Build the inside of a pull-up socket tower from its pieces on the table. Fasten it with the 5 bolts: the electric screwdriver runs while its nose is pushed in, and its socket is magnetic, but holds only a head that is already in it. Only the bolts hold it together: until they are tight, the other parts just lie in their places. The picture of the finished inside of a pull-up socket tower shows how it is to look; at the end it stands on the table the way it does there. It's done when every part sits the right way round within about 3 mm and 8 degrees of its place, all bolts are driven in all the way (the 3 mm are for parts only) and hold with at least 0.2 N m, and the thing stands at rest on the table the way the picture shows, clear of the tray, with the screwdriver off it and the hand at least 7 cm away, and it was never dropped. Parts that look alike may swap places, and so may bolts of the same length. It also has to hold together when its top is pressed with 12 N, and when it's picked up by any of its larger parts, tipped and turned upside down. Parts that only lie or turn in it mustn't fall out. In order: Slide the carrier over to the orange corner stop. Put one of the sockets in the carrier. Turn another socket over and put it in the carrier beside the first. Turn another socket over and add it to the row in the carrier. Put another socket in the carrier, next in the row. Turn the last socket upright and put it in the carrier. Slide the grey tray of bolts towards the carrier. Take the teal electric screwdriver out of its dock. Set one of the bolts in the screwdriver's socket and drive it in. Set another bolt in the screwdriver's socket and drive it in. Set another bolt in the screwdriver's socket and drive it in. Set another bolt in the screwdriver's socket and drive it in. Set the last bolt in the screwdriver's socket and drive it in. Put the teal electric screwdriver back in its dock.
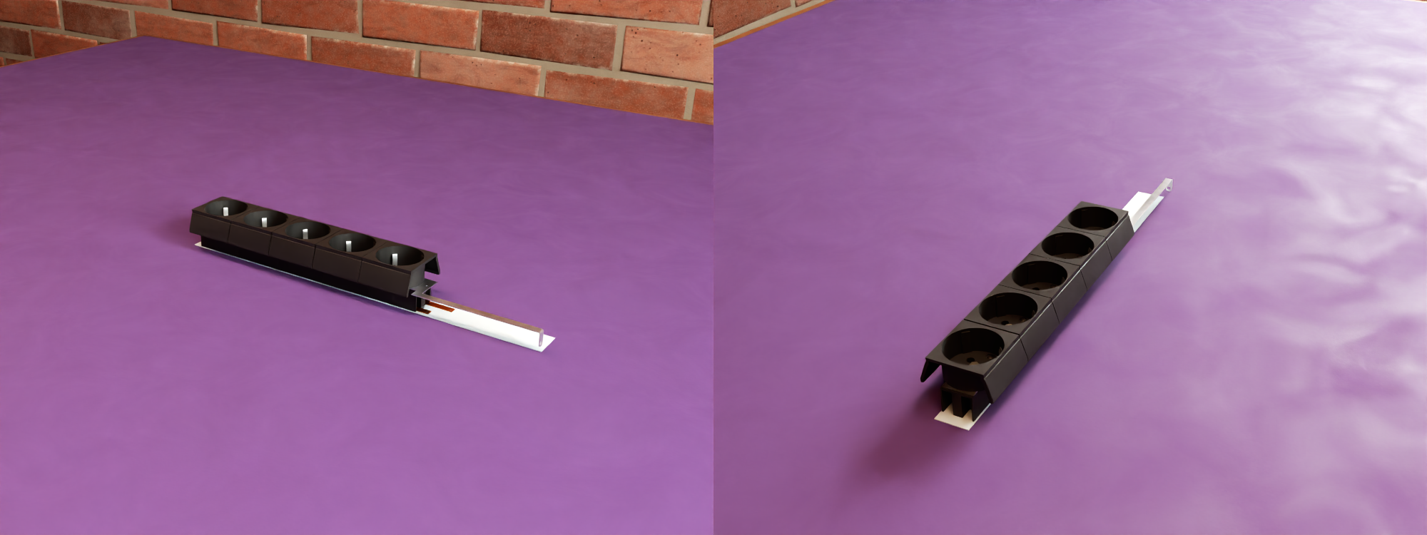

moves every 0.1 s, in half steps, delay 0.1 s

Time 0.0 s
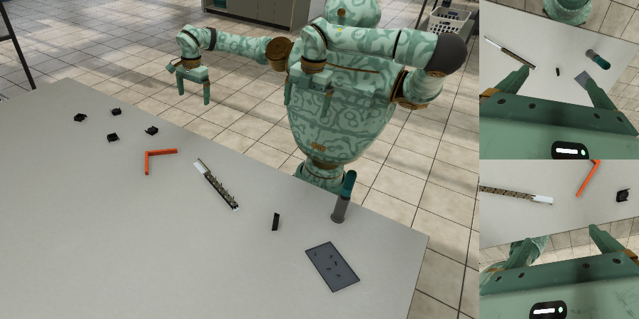C540 R460651518500600502418499557110e472619586 L552627462498600500583501444110e615569427

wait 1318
B500499500
B500495500
B500489500
R498500501 B500483500
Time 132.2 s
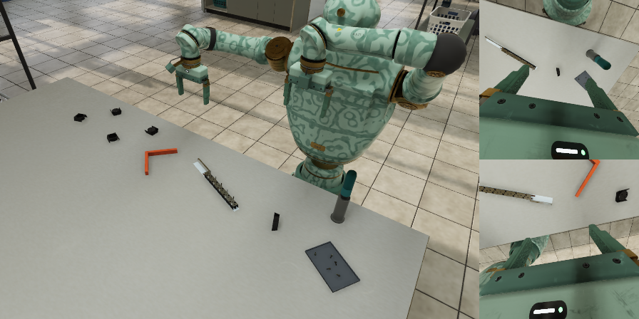C540 R459651518500600502418499557110e471619586 L551627463498600500583502444110e614569428

B500478500
B500473500
L501498502 B500467500
B500463501
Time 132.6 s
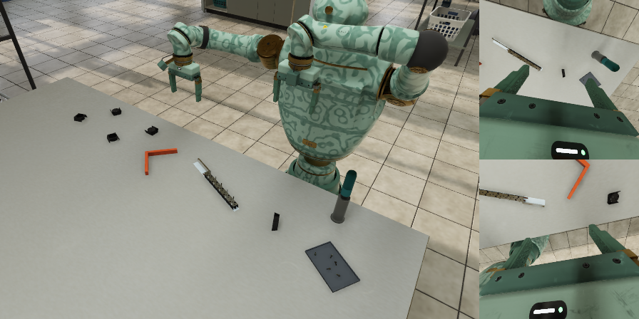C540 R451651524500600502418499557110e464619591 L543627468498600500583501444110e607569432

R500500503 B500458501
B500454500
B500451500
B500448500
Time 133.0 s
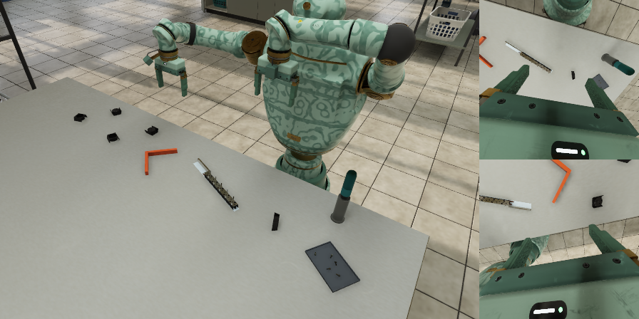C540 R436651534500600502418499557110e450619601 L528627479498600500583501444110e593569442

B500446500
B500445500
B500444501
B500443501
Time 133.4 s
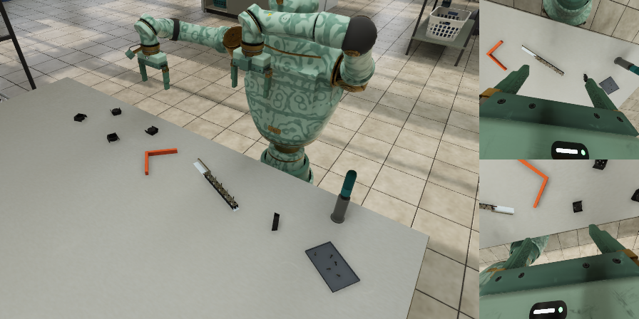C540 R417651547500600502418499557110e431619613 L509627491498600500583501444110e575569455

B500445500
B500446500
B500446500
B500448501
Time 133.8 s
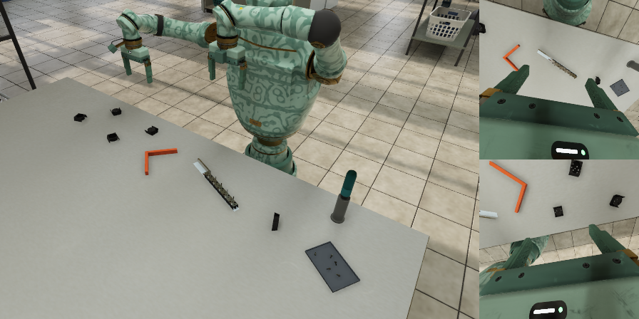C540 R398651560500600502417499556110e412619626 L490627504498600500583501444110e556569468

B500452500
B500456500
B500459500
B500463501
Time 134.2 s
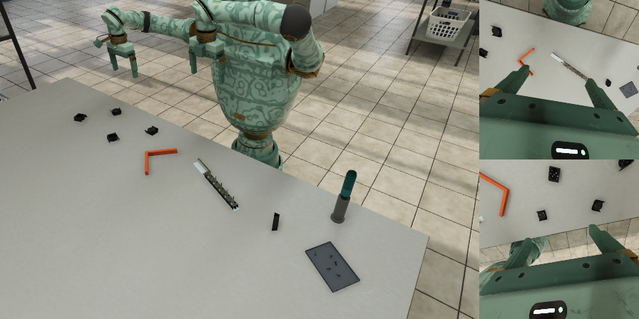C540 R382651571500600501417499556110e395619638 L474627515498600500583501444110e539569479

B500468500
B500474500
B500479500
B500484500
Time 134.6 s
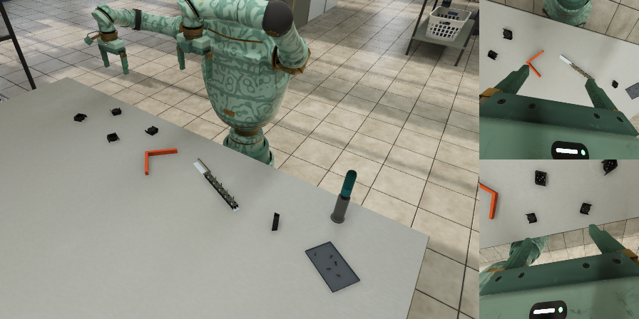C540 R371651578500600501417499556110e384619645 L463627523498600500583501444110e528569487

B500491500
hold
hold
hold
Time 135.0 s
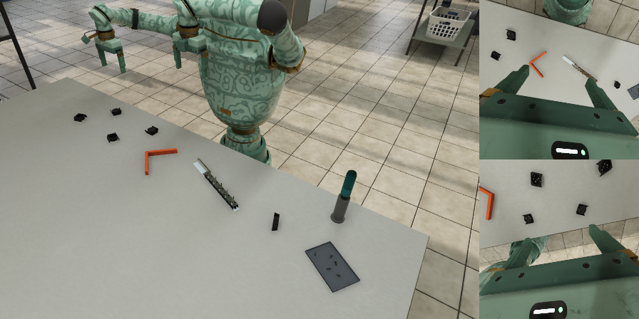C540 R368651580500600501417499556110e380619648 L461627524498600500583501444110e524569490

hold
hold
hold
hold
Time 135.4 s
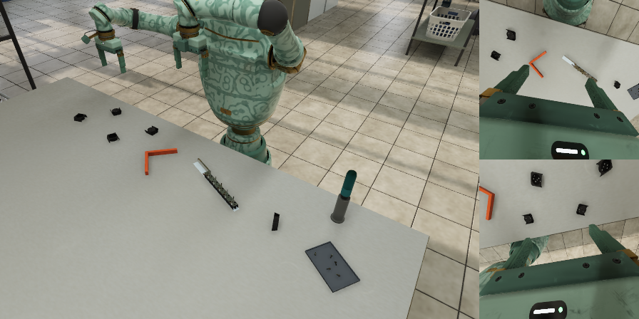C540 R368651580500600502417499556110e380619648 L461627524498600500583501444110e524569490

hold
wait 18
R500500500
R499506493499494498500
R499520483499486496500
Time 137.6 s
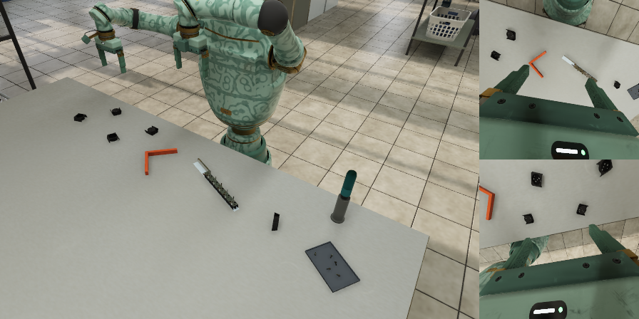C540 R369651579500600502417499556110e380619648 L461627524498600500583501444110e524569489

R497534470497474492500e490516477
R495546458495464491500
R497556447494456492500e485522461
R498566438495448494500e483522452
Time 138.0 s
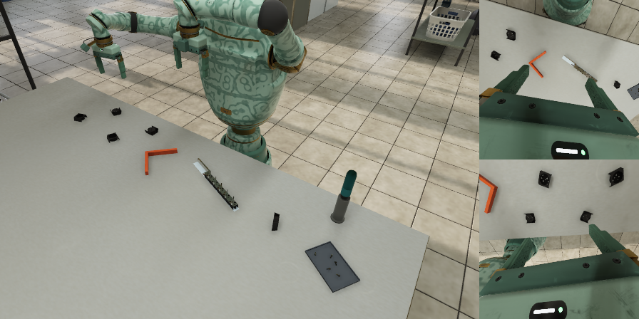C540 R368658573505600500409504541110e378623643 L461627524498600500583501444110e524569489

R494570431493440498500e483522445
R493574429493436501500e485520441
R494572431495436504500e487516441
R494566437495436506500e489510443
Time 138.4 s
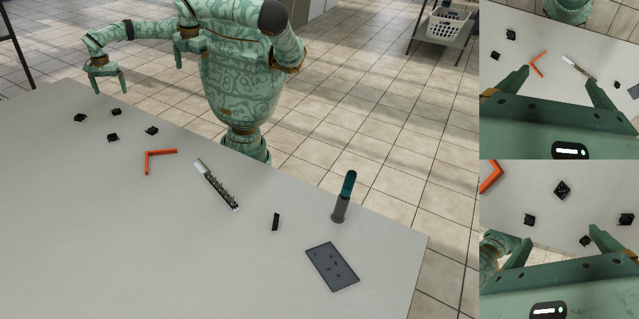C540 R367673560508600500400508502110e374628632 L461627524498600500583501444110e524569489

R493558445496440511500e491506449
R490550455497446512500e494502457
R490536465499456511500e496498462
R492524476499470508500
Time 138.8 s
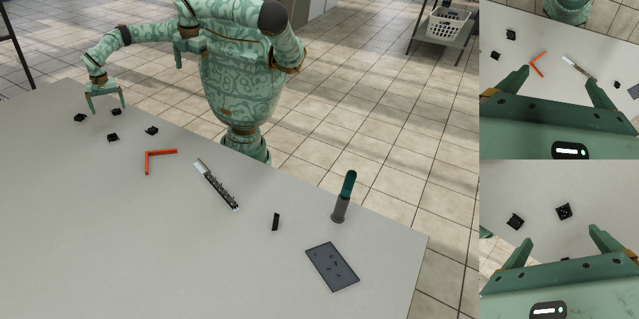C540 R365685547503600501409503459110e372629620 L461627524498600500583501444110e524569490

R495512486499484506500
hold
R500500500
hold
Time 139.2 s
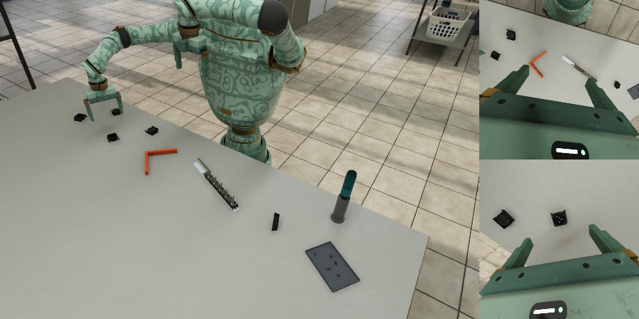C540 R364689544499600501416500447110e372630617 L461627524498600500583501444110e524569489

hold
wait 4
R501500502
R500510500e499514498 L500510500e503496508
R500526500e499538498 L499526498e503500510
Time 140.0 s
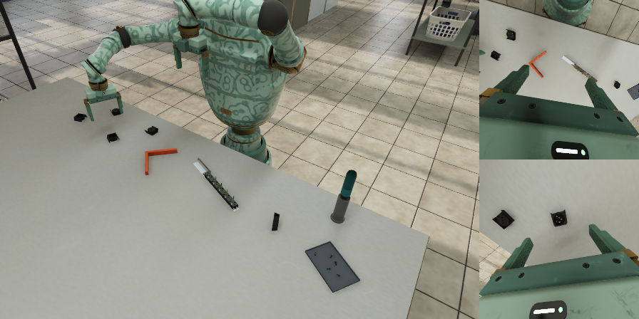C540 R364689544499600501415499447110e372630617 L461627524498600500583501444110e524569489

R500534500e497552500 L500532500e502510509
R500524500e497544500 L500524500
L502508503e505500509
hold
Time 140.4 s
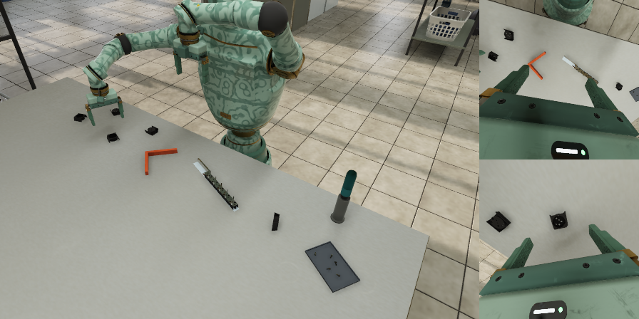C540 R364695544499600501415499447110e372638617 L461633524498600500583501444110e524571491

hold
R503500500
hold
hold
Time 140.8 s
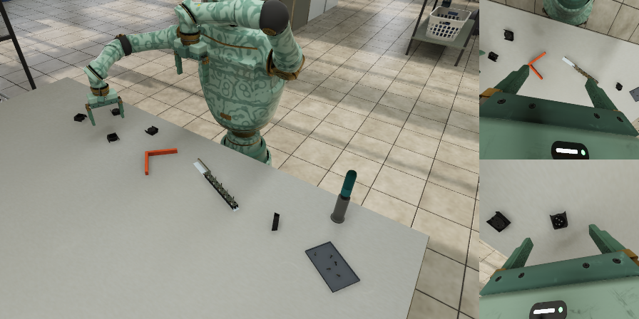C540 R364695544499600501415499447110e372639617 L461632524498600500583501444110e525570492

R501498502
hold
hold
hold
hold
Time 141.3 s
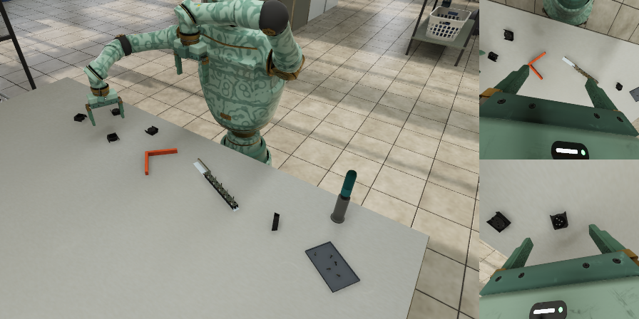C540 R364695544499600501415499447110e372639617 L461633524498600500583501444110e525570492

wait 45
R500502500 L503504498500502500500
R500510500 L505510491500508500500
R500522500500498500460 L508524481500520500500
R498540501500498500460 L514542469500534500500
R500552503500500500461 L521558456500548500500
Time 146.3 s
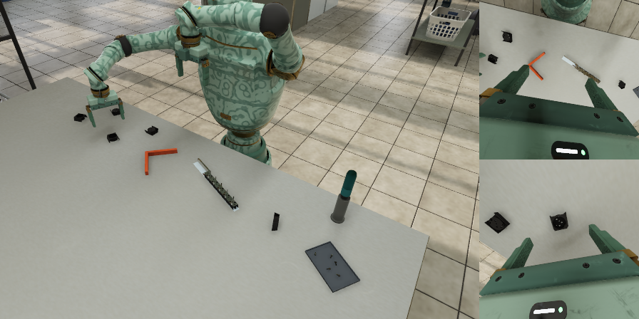C540 R364697544499600501416499446102e372640617 L462635522498600500579501439110e525572489

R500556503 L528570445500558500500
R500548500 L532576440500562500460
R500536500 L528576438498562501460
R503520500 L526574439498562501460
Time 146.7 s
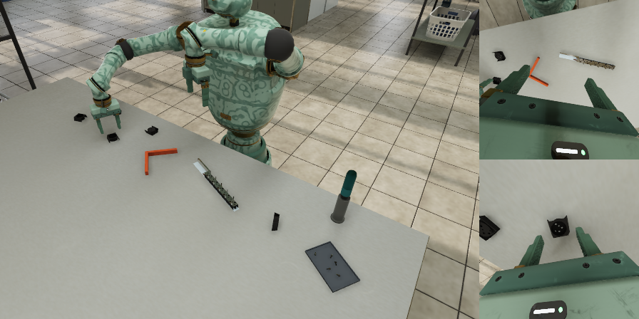C540 R364708544499600501416500446063e373644616 L467649511498600501549502413093e530587477

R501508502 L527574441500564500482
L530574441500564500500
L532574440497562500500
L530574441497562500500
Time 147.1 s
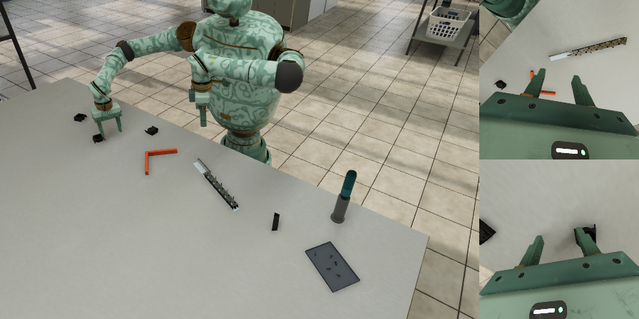C540 R364711544499600501416499446063e373646616 L472665498498600502505502400052e538606467

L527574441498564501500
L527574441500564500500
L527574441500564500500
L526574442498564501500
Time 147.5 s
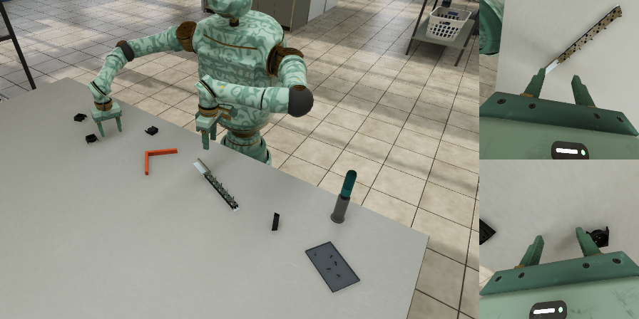C540 R364711544499600501416499446063e373645616 L478681485499600502460501408052e547623464

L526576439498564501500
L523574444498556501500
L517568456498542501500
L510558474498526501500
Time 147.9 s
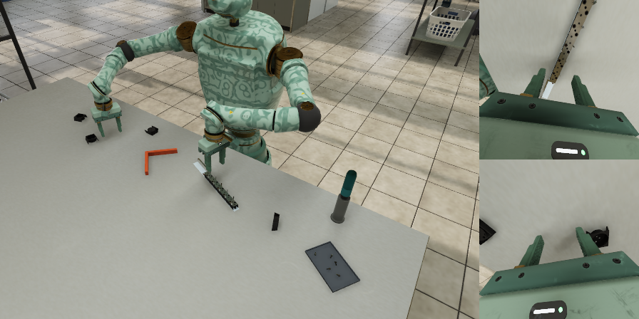C540 R364711544499600501416499446063e373645616 L483697472499600502424501435052e555637465

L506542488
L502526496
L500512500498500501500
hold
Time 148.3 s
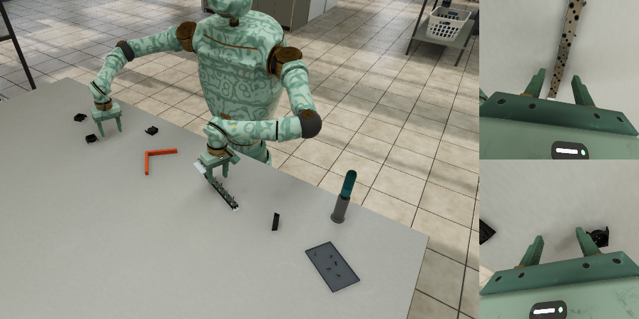C540 R364711544499600501416499446063e373645616 L484707469499600502417501444052e557643467

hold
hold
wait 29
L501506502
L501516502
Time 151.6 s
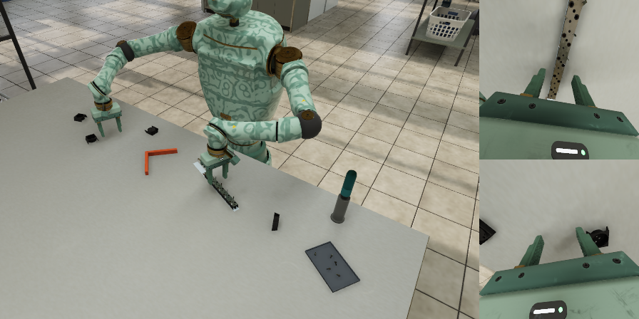C540 R364711544499600501416499446063e373645616 L484707469499600501417500444052e557643467

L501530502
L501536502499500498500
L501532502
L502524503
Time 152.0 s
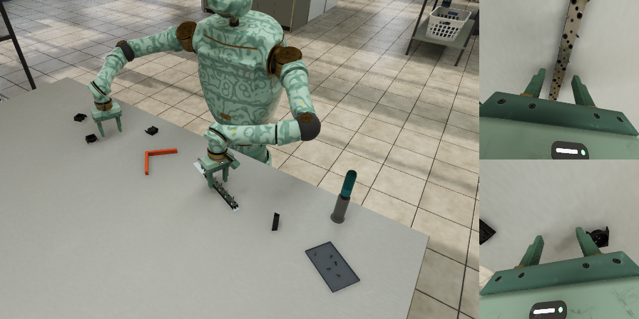C540 R364711544499600501416499446063e373645616 L484713469500600501417500444052e556646467

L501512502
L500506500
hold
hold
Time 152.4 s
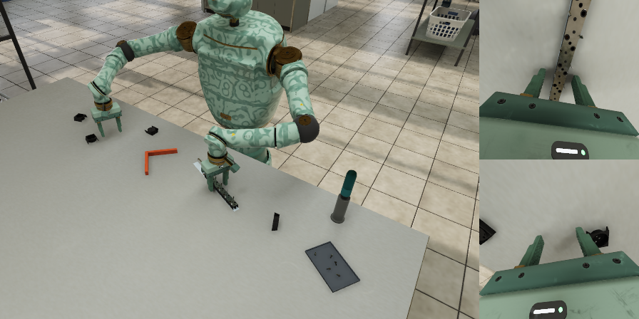C540 R364711544499600501416499446063e373645616 L485716469500600501417500444052e556648468

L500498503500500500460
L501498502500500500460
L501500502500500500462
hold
